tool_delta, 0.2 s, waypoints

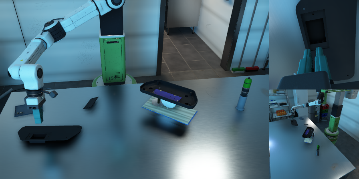R -434 729 853, 0 97 -24, -2 24 97, 9. Base. Camera 844, 0 55 84, 100 0 0

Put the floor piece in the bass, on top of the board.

R500504511500500500501 B500500500
